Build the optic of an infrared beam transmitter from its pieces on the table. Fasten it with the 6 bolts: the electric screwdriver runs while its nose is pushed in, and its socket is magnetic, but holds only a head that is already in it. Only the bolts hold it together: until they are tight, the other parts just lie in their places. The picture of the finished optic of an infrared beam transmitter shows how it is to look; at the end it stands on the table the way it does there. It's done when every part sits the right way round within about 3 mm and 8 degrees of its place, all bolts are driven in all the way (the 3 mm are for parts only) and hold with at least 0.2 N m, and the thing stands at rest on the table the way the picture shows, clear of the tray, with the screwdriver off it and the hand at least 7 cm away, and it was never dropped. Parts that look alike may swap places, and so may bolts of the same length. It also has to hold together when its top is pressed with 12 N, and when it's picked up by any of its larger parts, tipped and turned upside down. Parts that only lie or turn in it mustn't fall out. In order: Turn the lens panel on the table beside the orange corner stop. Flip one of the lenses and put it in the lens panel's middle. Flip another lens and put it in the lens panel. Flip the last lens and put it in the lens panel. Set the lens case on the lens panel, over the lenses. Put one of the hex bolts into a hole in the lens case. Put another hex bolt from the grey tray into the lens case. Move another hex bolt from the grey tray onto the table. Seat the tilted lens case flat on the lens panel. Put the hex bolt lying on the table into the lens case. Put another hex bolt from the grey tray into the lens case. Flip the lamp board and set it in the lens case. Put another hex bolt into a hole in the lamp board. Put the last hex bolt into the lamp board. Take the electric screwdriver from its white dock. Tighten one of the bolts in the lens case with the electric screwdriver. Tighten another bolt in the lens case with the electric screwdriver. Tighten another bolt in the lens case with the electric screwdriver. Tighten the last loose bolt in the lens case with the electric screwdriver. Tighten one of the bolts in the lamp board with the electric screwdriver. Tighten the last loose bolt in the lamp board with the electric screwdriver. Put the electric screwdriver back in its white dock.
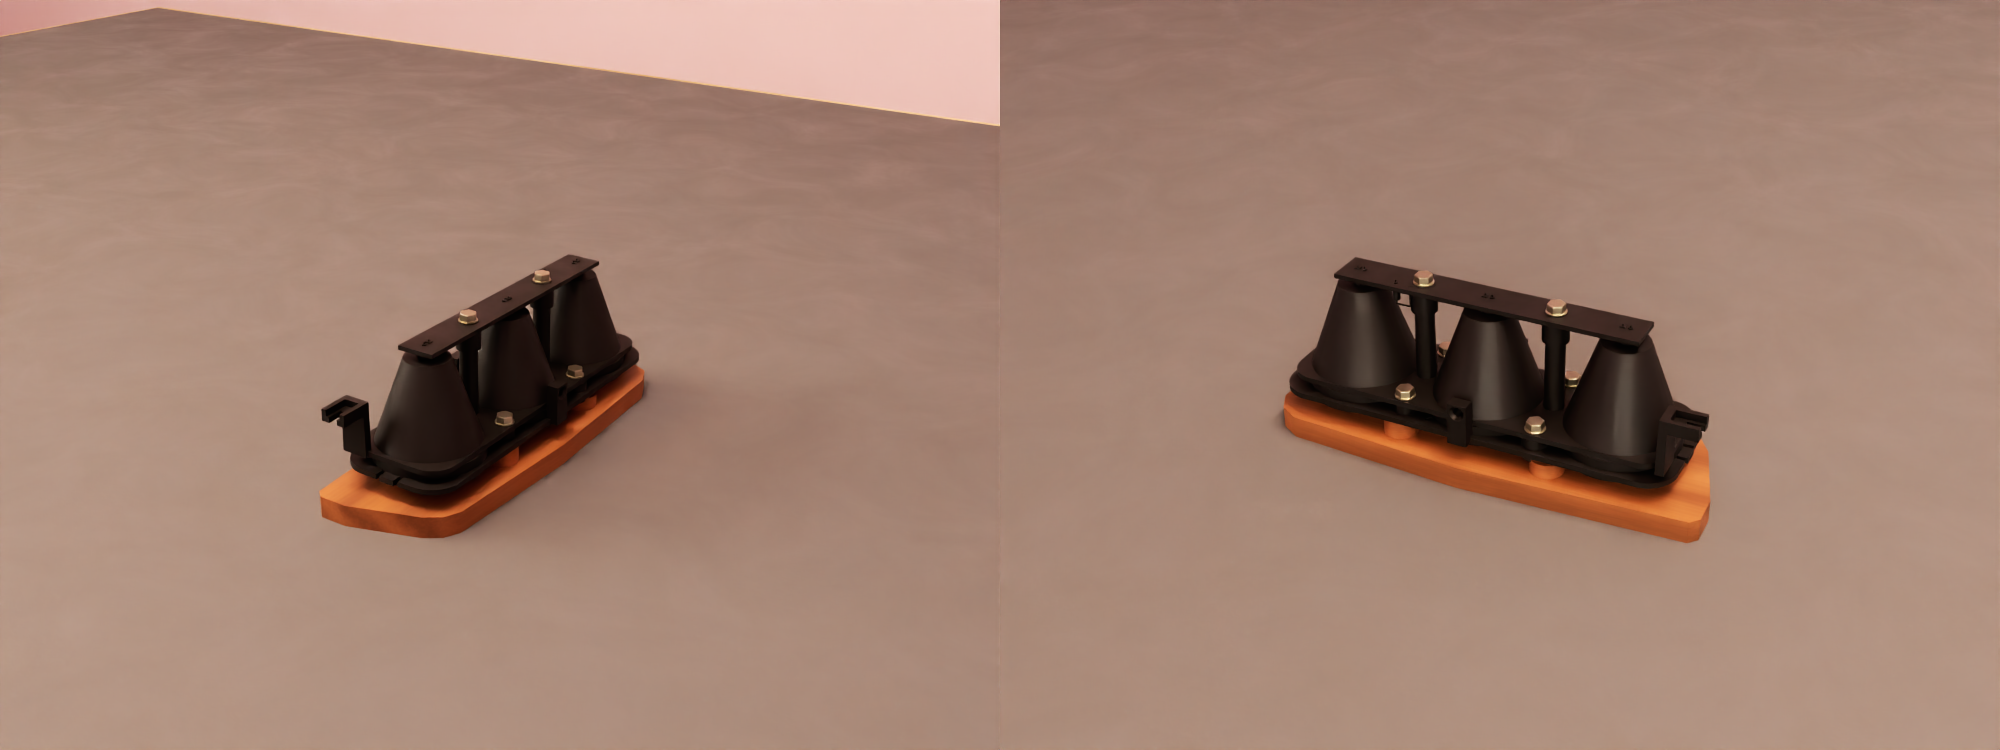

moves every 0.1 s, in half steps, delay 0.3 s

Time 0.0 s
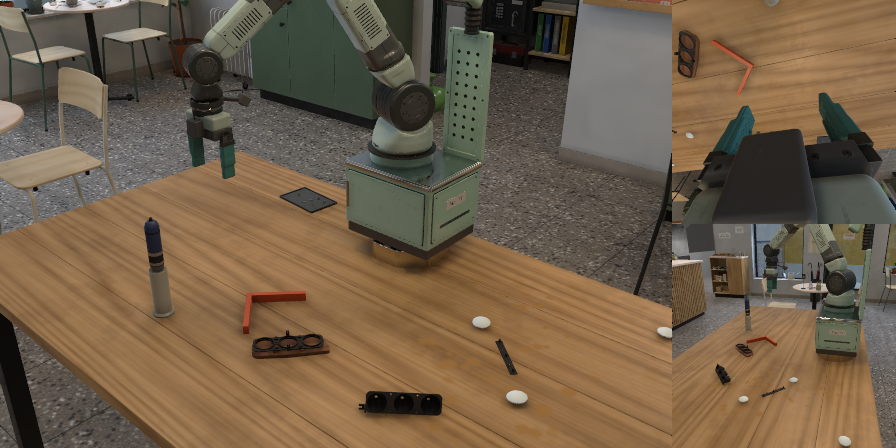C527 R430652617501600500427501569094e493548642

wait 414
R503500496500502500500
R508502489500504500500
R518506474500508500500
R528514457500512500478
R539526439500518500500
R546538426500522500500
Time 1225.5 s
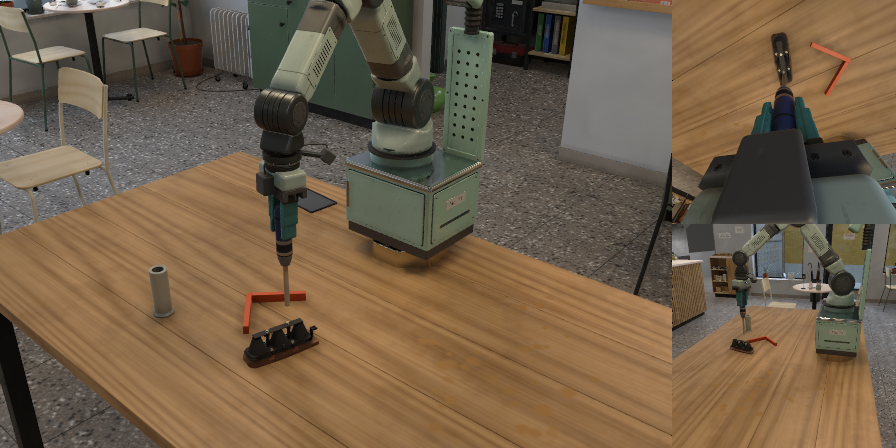C527 R472658552497600498446500584031e508553612

hold
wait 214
R498506500
R498516500
R496528497
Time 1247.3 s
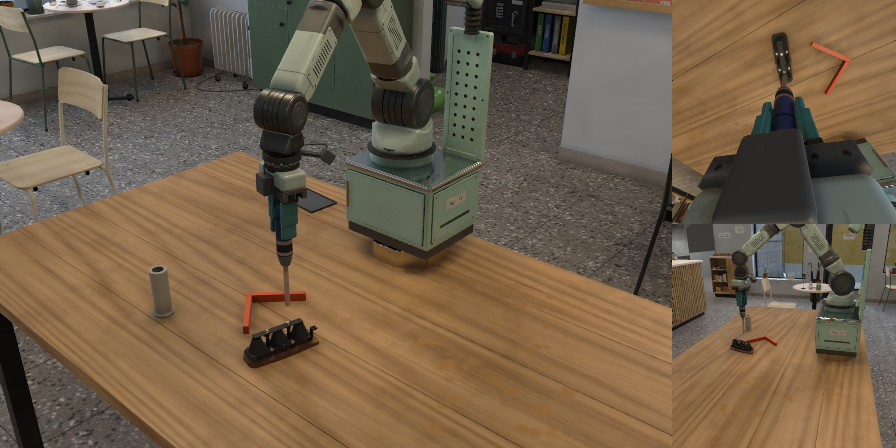C527 R472657552497600498446500584031e508554612

R495536495
R496534497
R498524498
R500512500
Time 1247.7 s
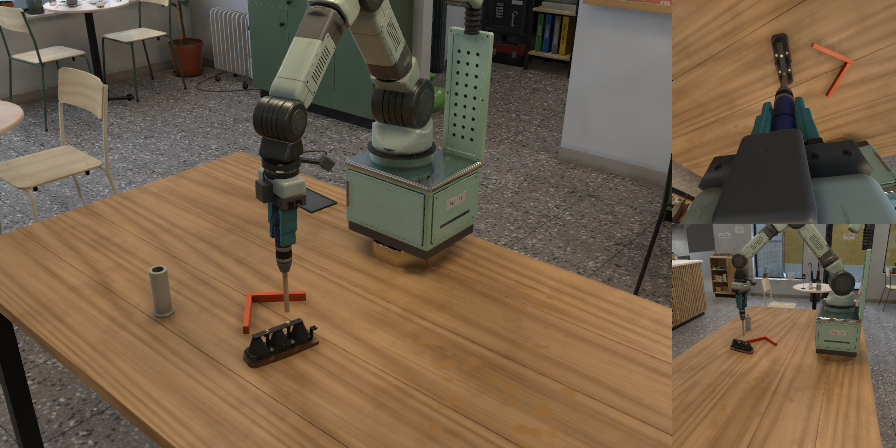C527 R471661551497600498446500584031e507555610

R500506500
R500504500
R500502502
R501502504
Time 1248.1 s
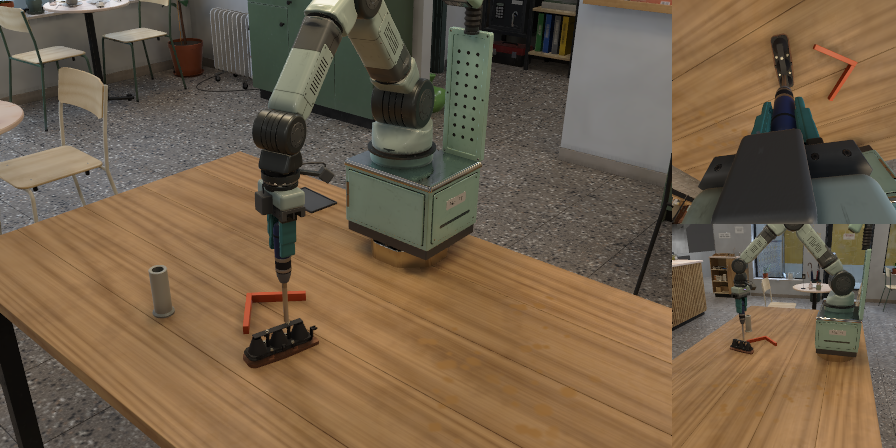C527 R471666551497600498446500584031e505558608

hold
R503502504
hold
R503502504
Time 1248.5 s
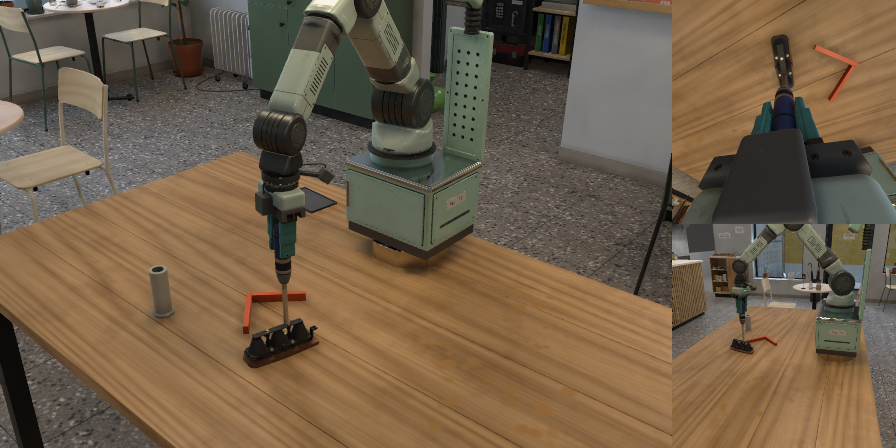C527 R471667551497600497446501584031e505557608

R503502504
hold
hold
R500502500
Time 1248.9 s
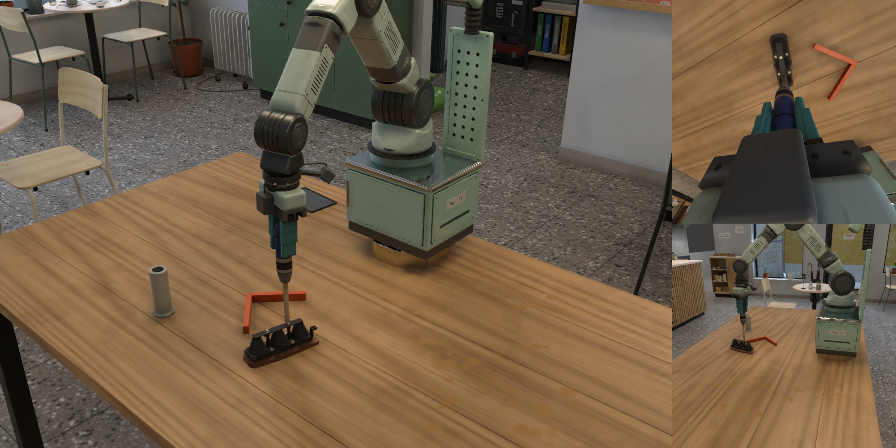C527 R471667552497600498446500584031e505557608

R498502498
hold
hold
R500504500
hold
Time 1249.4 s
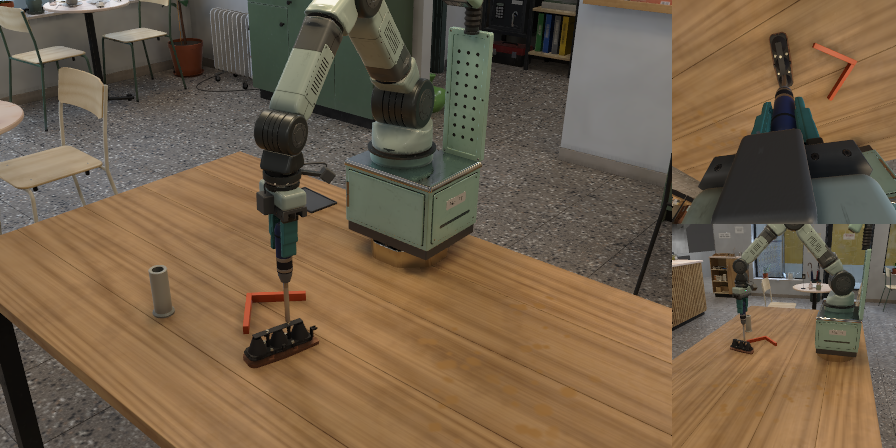C527 R471667552497600498446500584031e505557608

hold
hold
hold
hold
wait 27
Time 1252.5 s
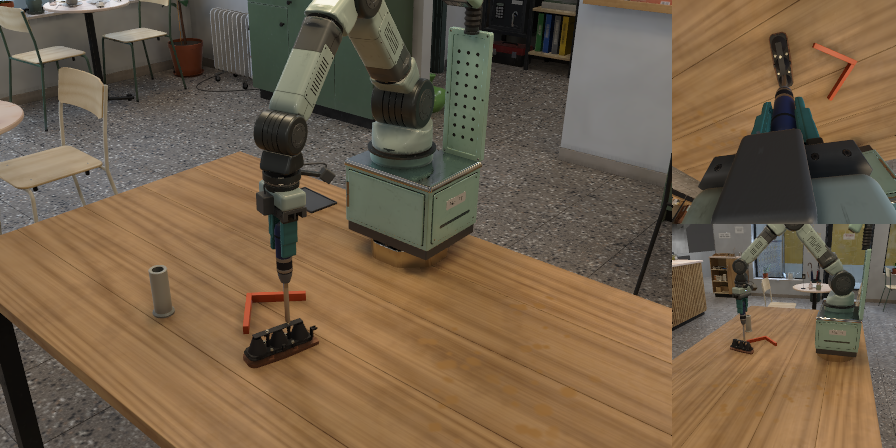C527 R471667552497600498446500584031e505557608

hold
hold
hold
hold
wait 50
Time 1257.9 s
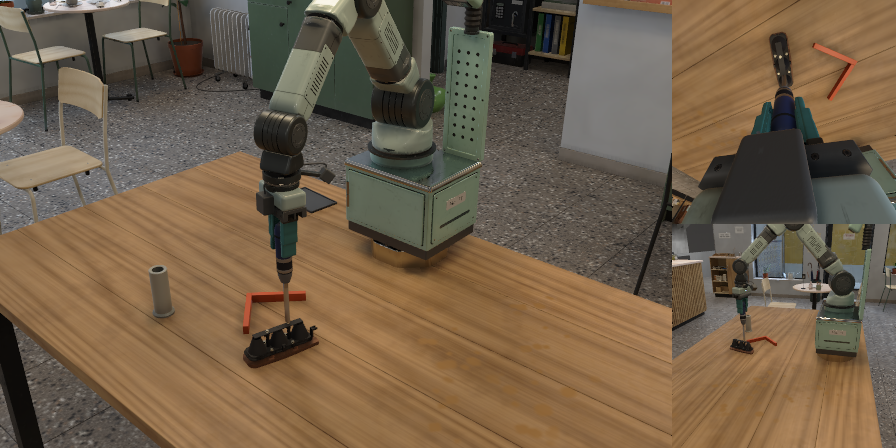C527 R471667552497600498446500584031e505557608

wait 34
R500502500
R500500500
R500498500
R500498500
R500496500
hold
R500494500
hold
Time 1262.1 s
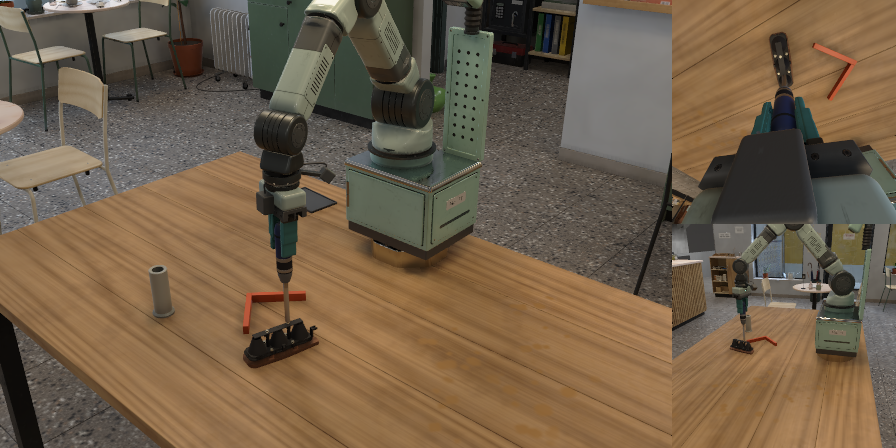C527 R471667552497600498446500584031e505557608

hold
hold
hold
hold
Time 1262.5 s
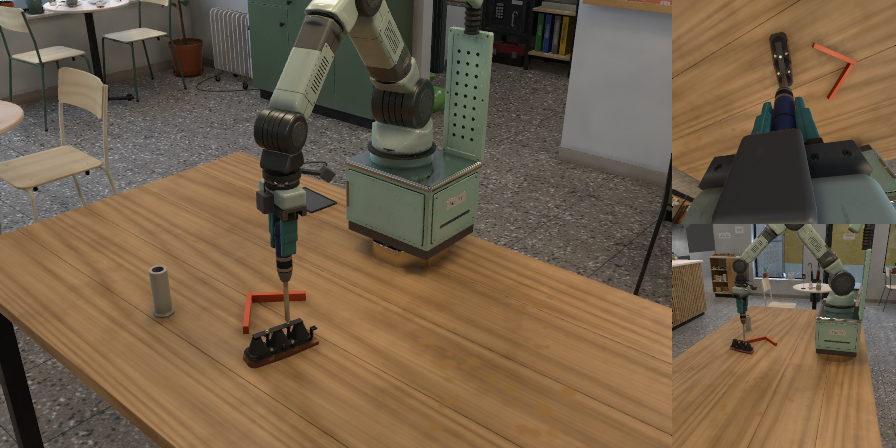C527 R471666552497600498446500584031e505557608

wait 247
R502500498
hold
R502500498
R500500500
R500502500
R500502500
R500502500
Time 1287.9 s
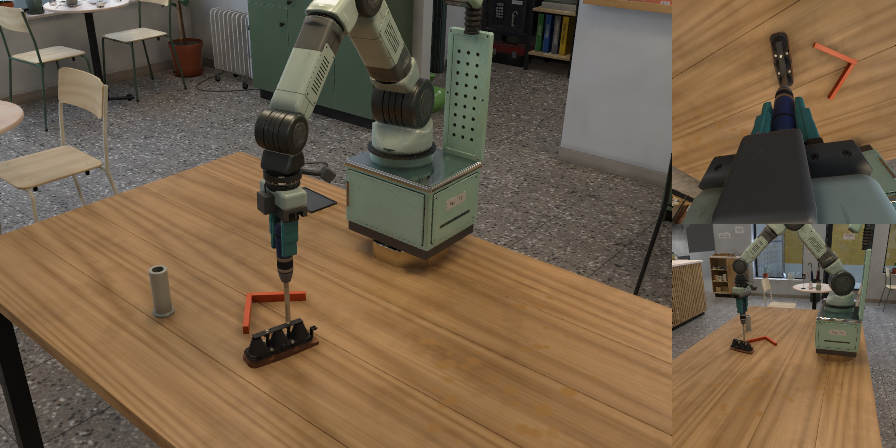C527 R472667552497600498446500584031e505557608

R500502500
R500504500
hold
R500504498
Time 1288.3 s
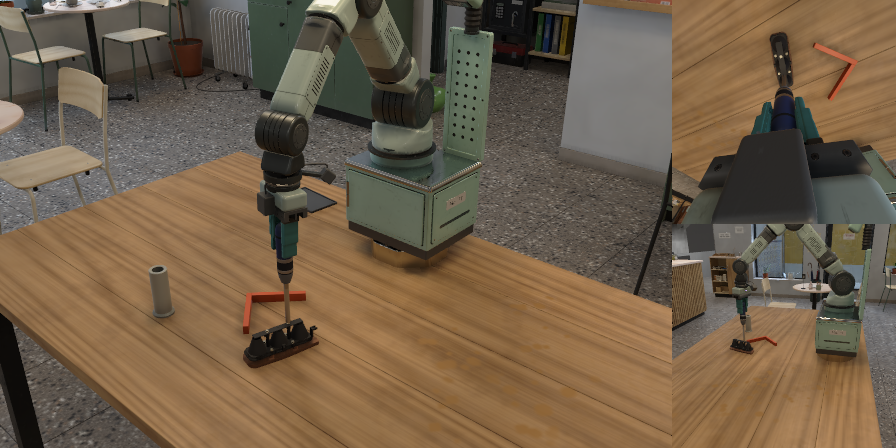C527 R472667552497600498446500584031e505557608

hold
R500506500
R500506500
hold
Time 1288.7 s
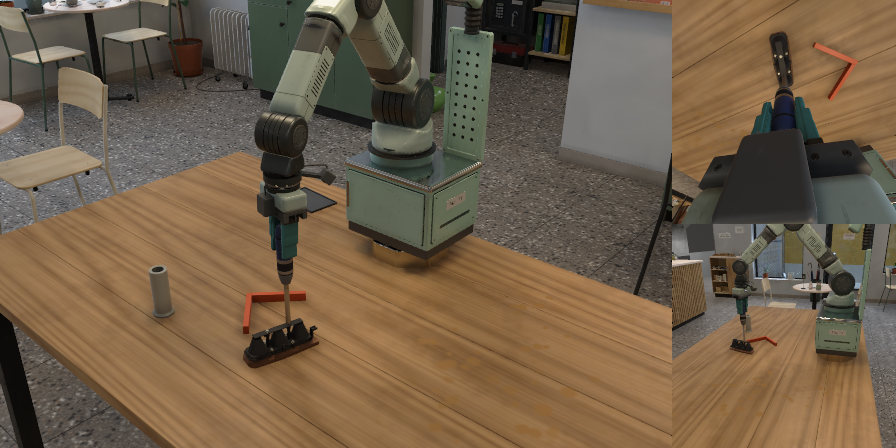C527 R472668551497600499446500584031e505558607

hold
hold
hold
hold
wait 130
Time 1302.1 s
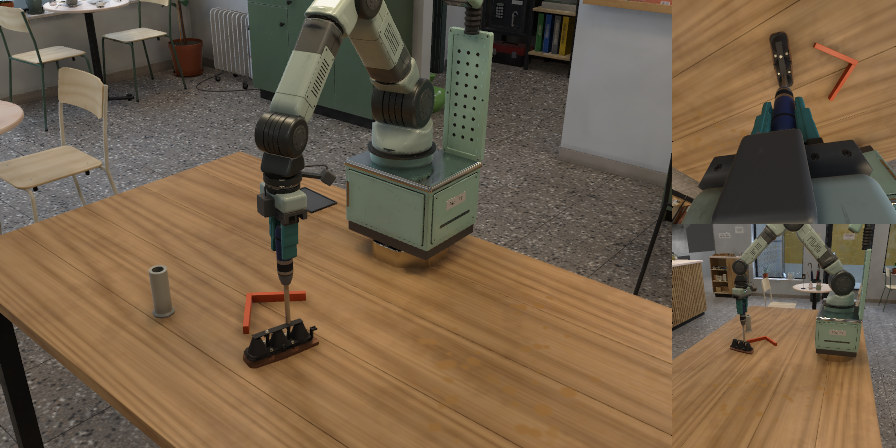C527 R471668551497600498446500584031e505558607

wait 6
R500506500
R500508500
hold
R500510500
hold
hold
hold
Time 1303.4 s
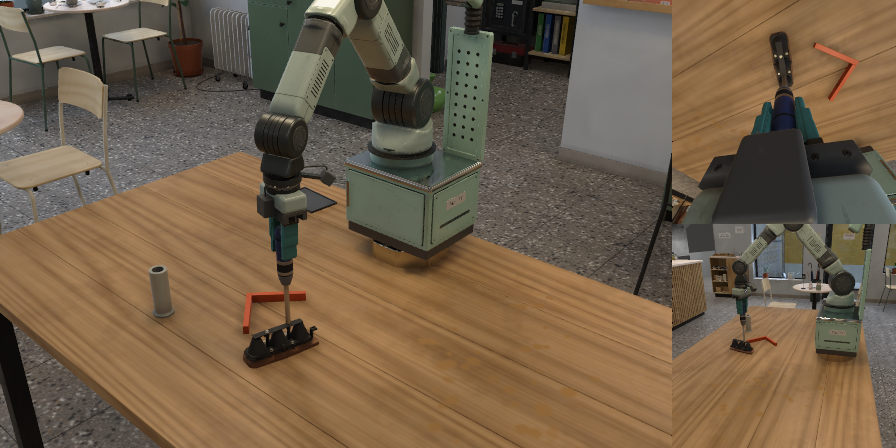C527 R471668551497600498446500584031e505558607

hold
hold
hold
hold
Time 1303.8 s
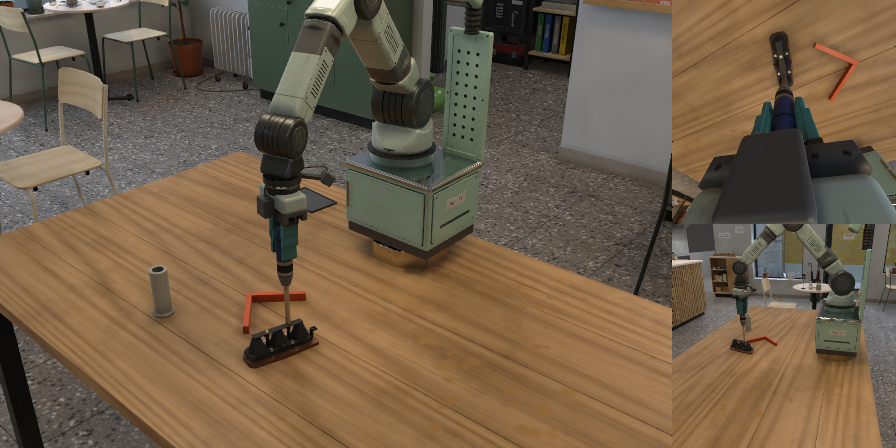C527 R471668551497600498446500584031e505558607

hold
hold
hold
hold
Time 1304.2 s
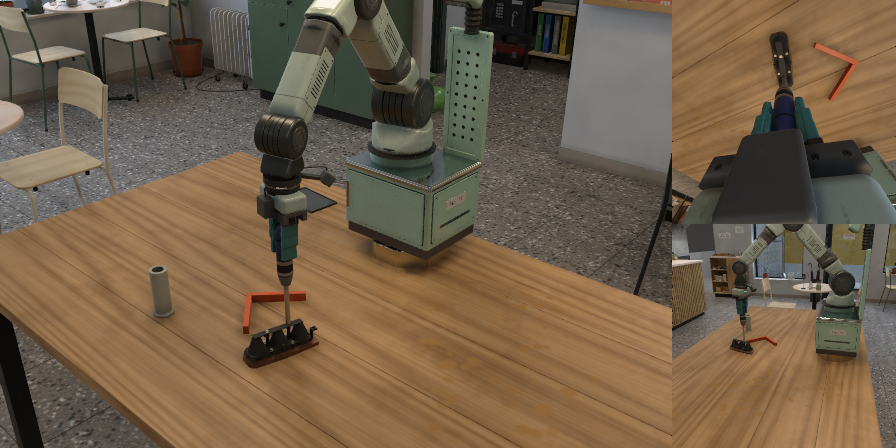C527 R471668551497600498446500584031e505558607

hold
hold
hold
hold
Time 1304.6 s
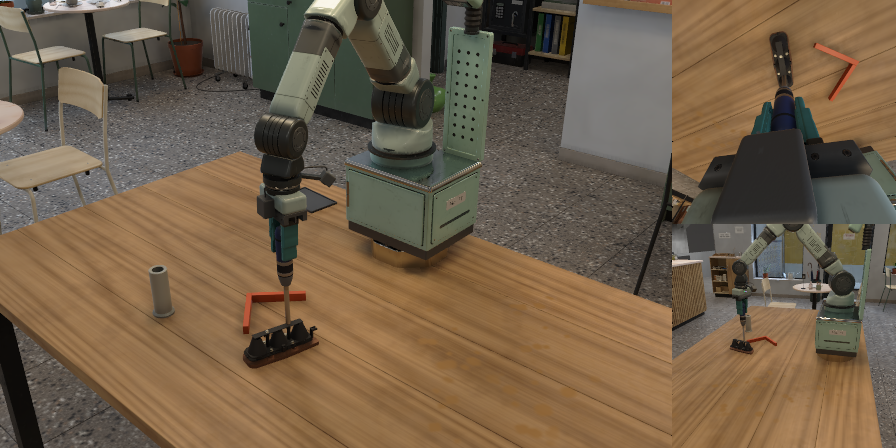C527 R471668551497600498446500584031e505558607

hold
hold
hold
hold
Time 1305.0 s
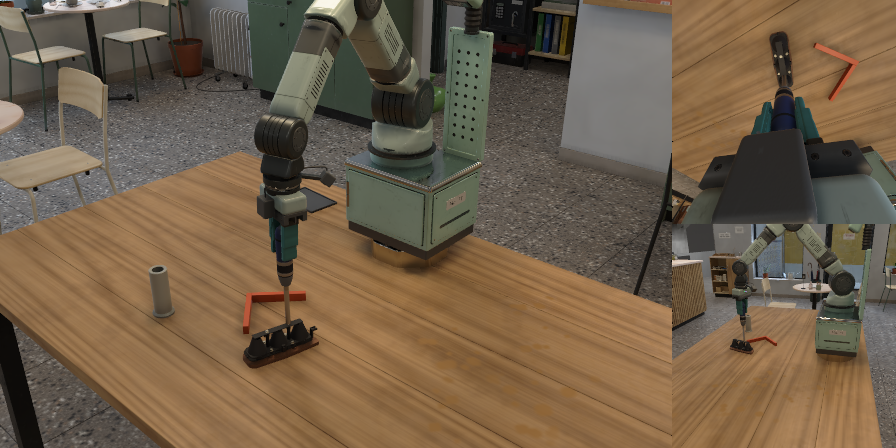C527 R471668551497600498446500584031e505558607

hold
hold
hold
hold
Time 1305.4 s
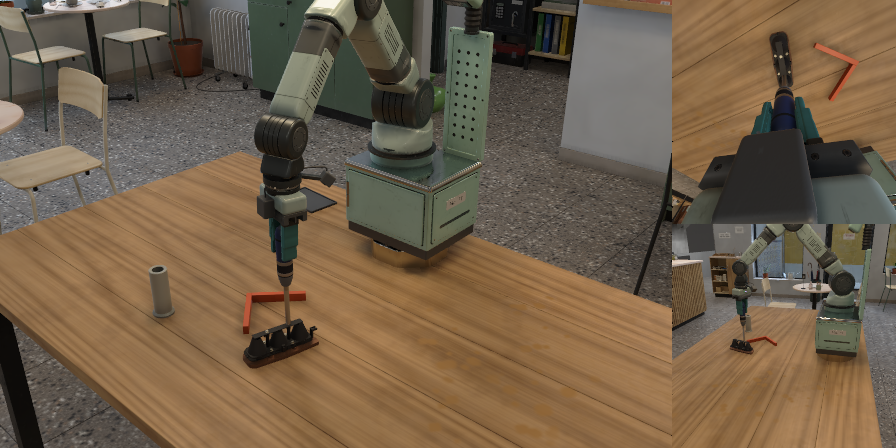C527 R471669551497600498446500584031e505558607

hold
hold
hold
hold
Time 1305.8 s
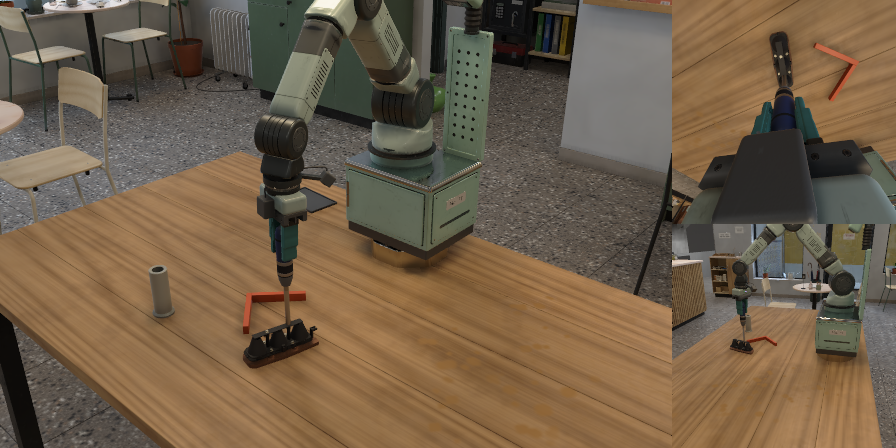C527 R471669551497600498446500584031e505558607

hold
hold
hold
R500508500
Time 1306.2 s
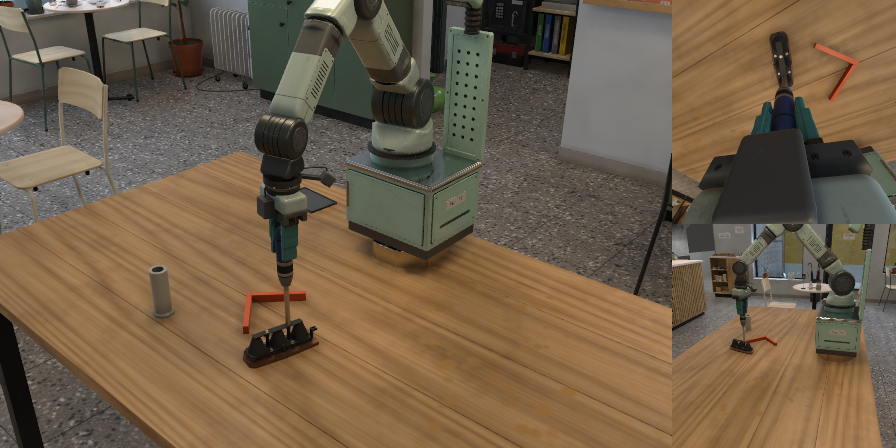C527 R471669551497600498446500584031e505558607

R500510500
R500512500
R502514500
R502516502
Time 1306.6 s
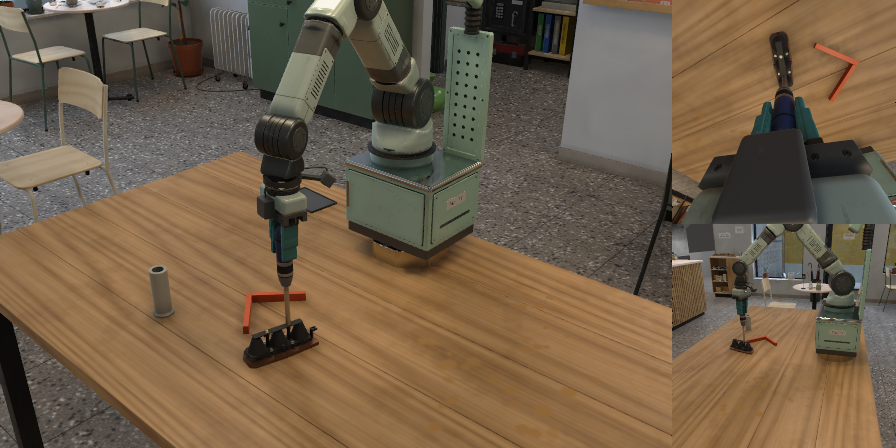C527 R471669551497600498446500584031e505558607

hold
R500516502
hold
hold
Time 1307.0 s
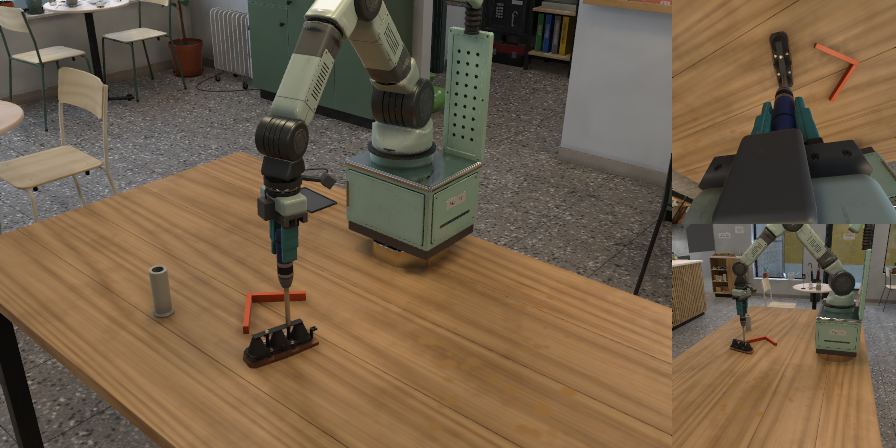C527 R472669551497600498446500584031e505558607

hold
R502516502
hold
hold
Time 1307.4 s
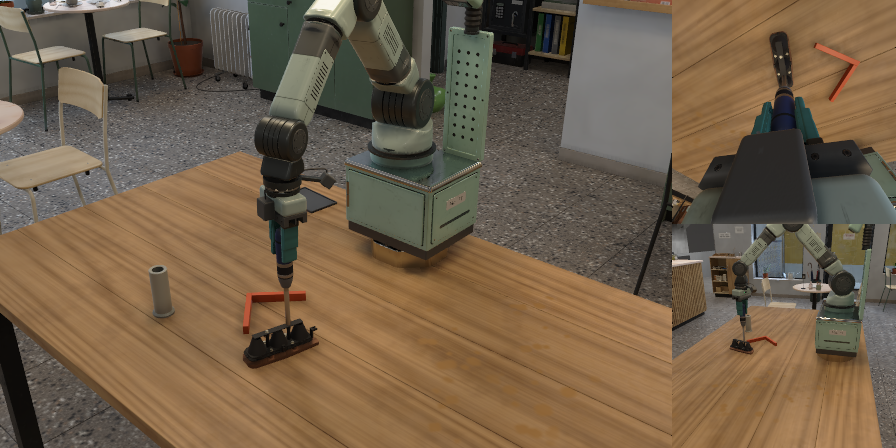C527 R471669551497600498446500584031e505558607

hold
hold
hold
hold
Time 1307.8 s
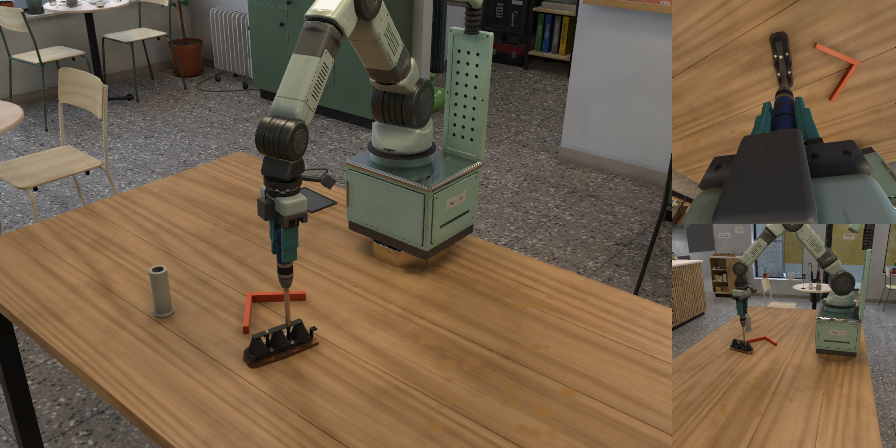C527 R472669551497600498446500584031e505558607

hold
hold
hold
hold
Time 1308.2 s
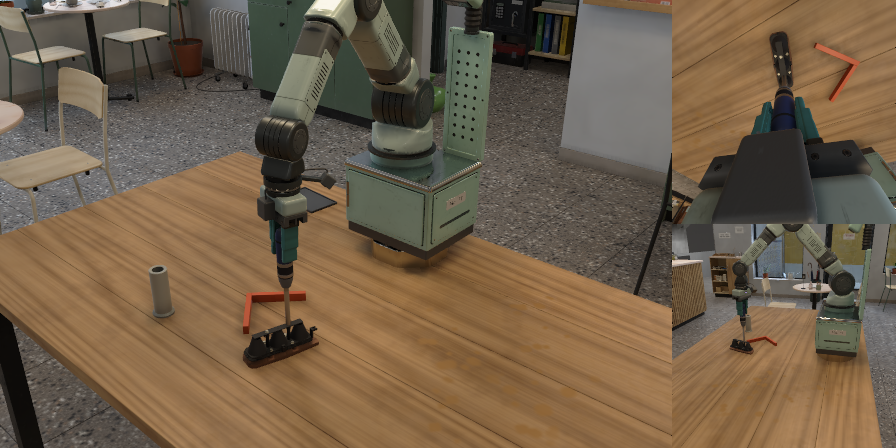C527 R471669551497600498446500584031e505558607

hold
hold
hold
hold
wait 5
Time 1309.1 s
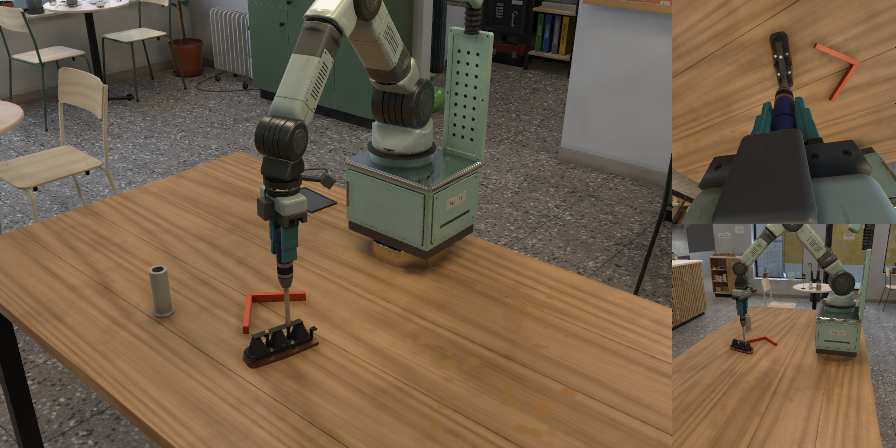C527 R471669551497600498446500584031e505558607

hold
hold
hold
hold
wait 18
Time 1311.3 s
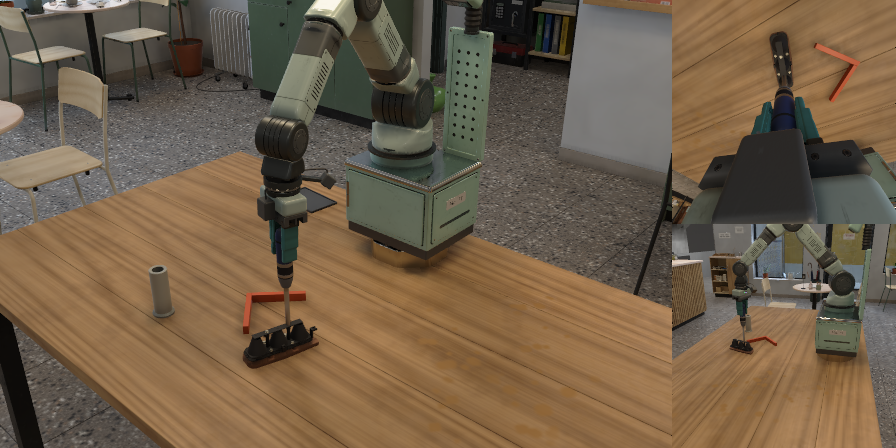C527 R471669551497600498446500584031e505558607

hold
hold
hold
hold
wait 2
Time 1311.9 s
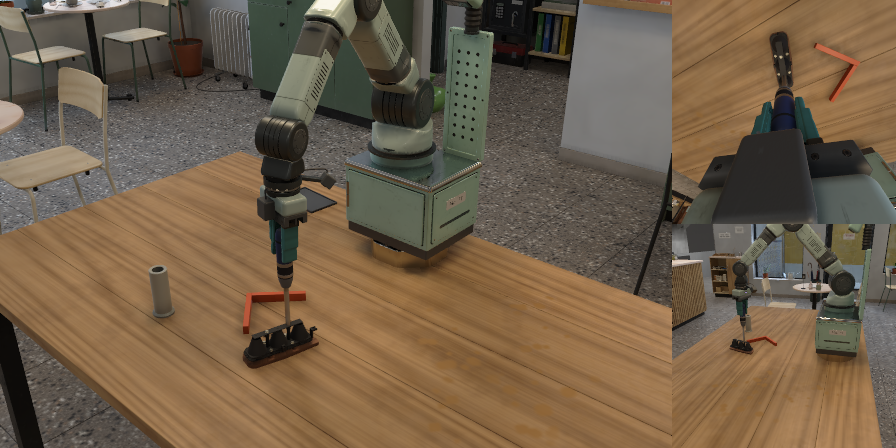C527 R471669551497600498446500584031e505558607

hold
hold
hold
hold
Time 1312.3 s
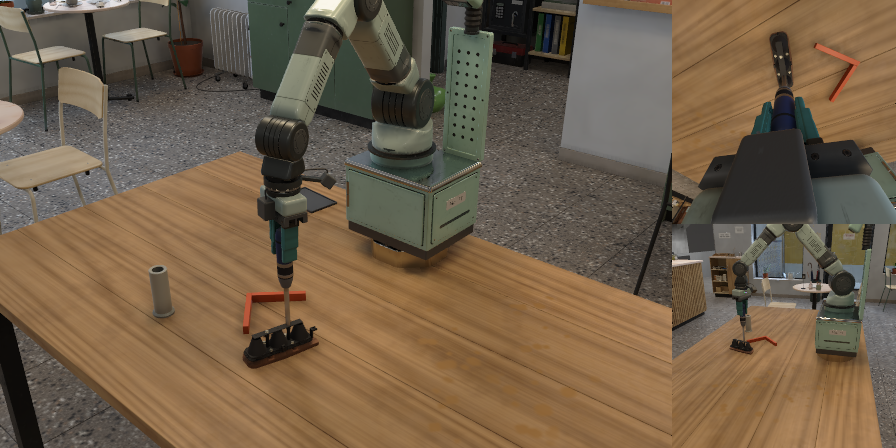C527 R471669551497600498446500584031e505558607

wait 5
R502514502
R500510502
R500506500
R498500500500500498500
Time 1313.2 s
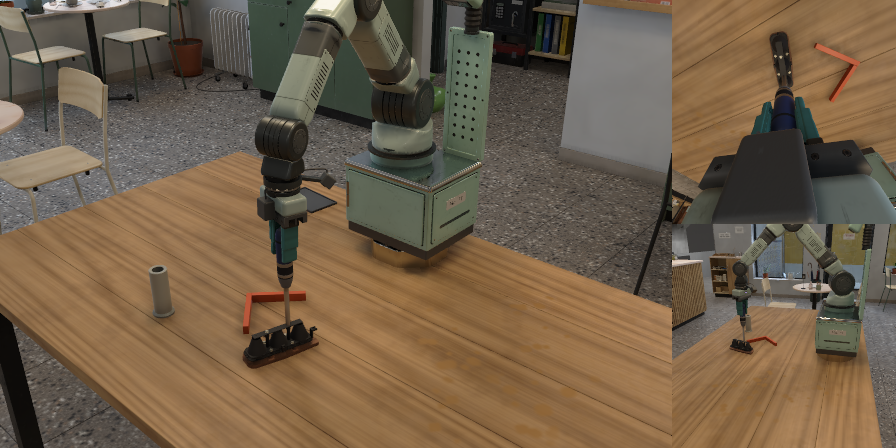C527 R471669551497600498446500584031e505558607

R493498495505500495500
R485498490508500489500
R476504485511500481500
R466506479513500476500
R461508477516500472500
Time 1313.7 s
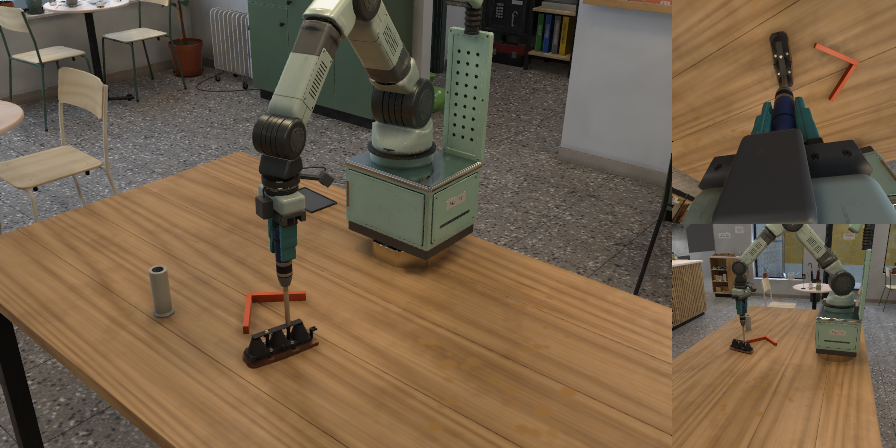C527 R471669551499600499446500584031e504559606

R461510475516500474500
R461514477516502474500
R463516477513500476500
R468516482511500481500
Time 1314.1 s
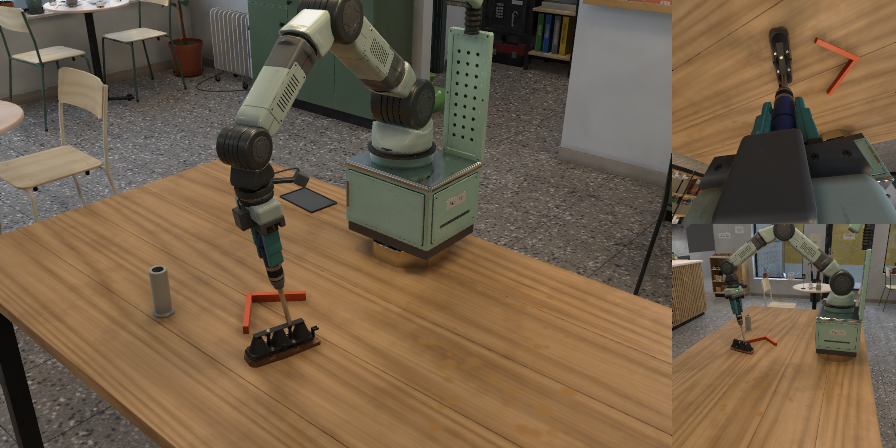C527 R465669547516598510446500584031e493570601

R480510487510500485500
R489502494
R496496499
R497490504
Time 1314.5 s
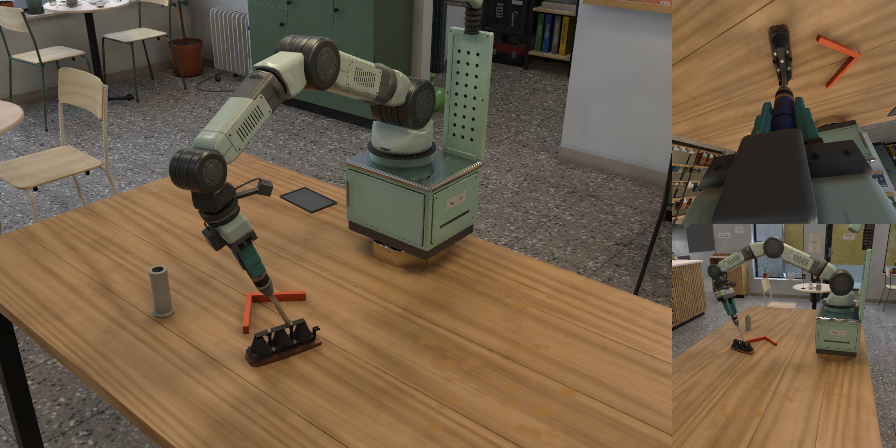C527 R458672543533592520446501584031e483590593

R495490507
R495490509
R495492509
hold
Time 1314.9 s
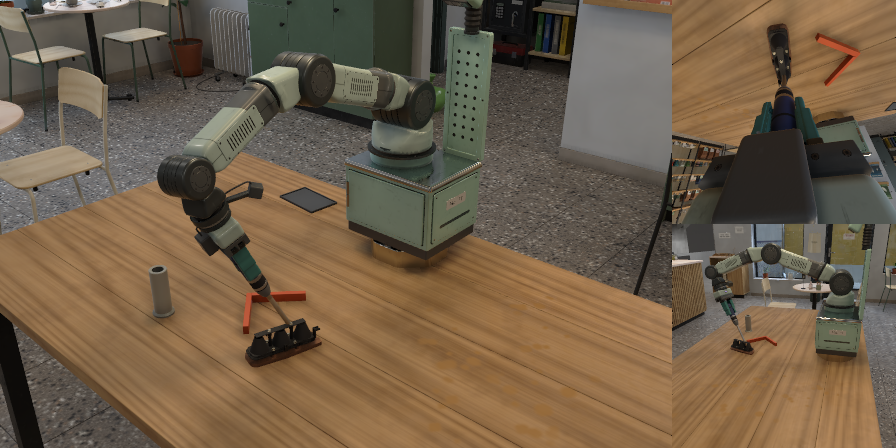C527 R456672542536590522446501584031e481595592

R497498504
hold
hold
hold
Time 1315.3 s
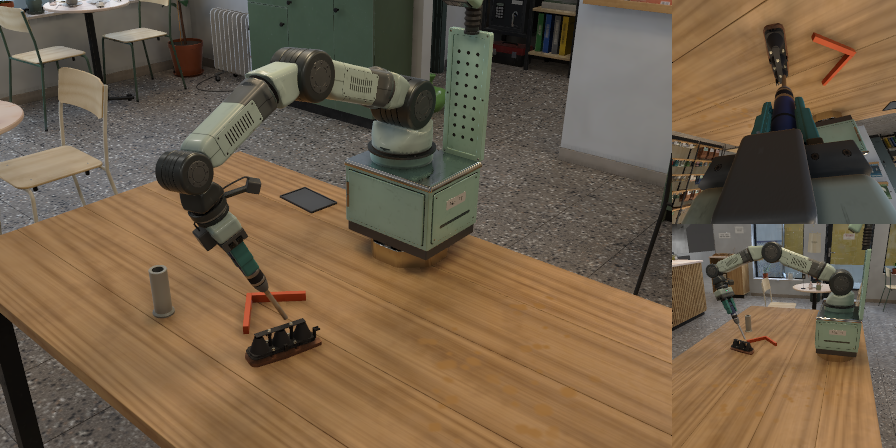C527 R455670544536591522446501584031e481594593

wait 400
R500492500
R498482502
R489466507500502502500
R480454515499504504500
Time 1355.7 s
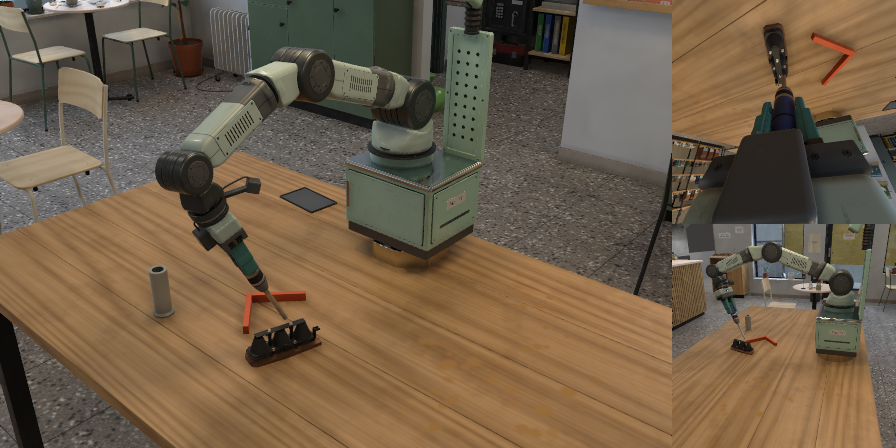C527 R455671544536591522446501584031e481594593

R466440526499508508500
R453432534498510512500
R440434544496514516500
R428442553496516518500
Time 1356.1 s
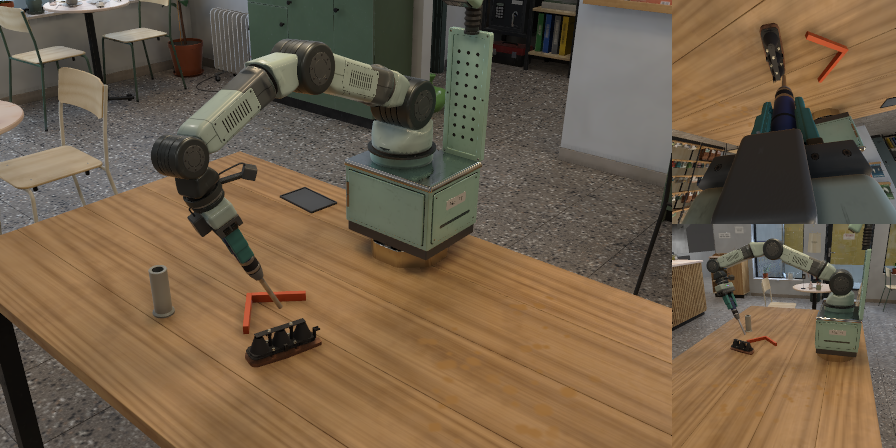C527 R453665545535591521447500585031e481590595

R422452556496516518500
R424460556496516518500
R421468560495518520500
R421476562493520519500
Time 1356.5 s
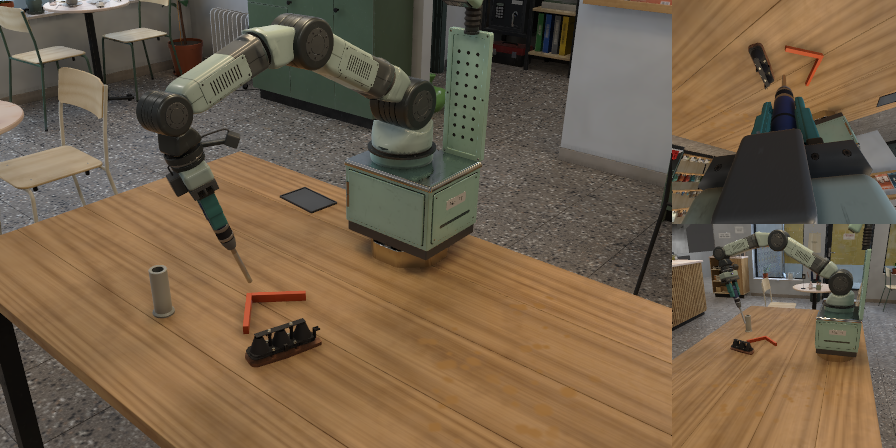C527 R439651556526595515457497590031e480580603

R419484564493520519500
R423492562493518519500
R421502562493518519500
R428510557492516517500
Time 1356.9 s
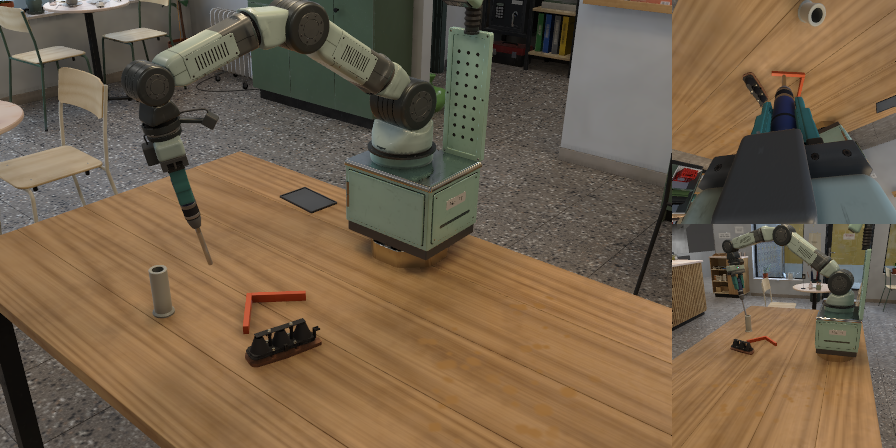C527 R423645568515599508470496595031e478574611

R437522550492514513500
R450532542494512511500
R468538526497508508500
R479540517497506506500
